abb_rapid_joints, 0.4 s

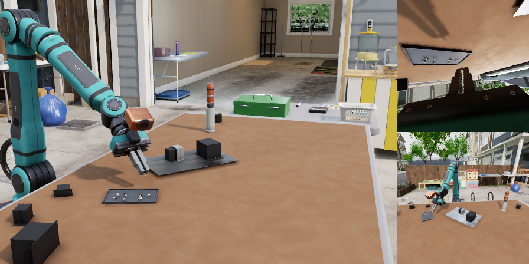R joints 21 -3 128 -65 15 75, 655 -283 64, 61 -48 -63, 62 79 0, 6. Camera 1116 -1372 475, -25 94 -25, 97 26 0
MoveAbsJ [21.0,-3.5,127.5,-65.1,14.7,75.2], vmax, fine, tool0;
g_MoveTo 6.0;

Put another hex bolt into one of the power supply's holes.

MoveAbsJ [22.8,-5.3,127.8,-31.5,11.4,36.3], vmax, fine, tool0;
g_MoveTo 0.5;
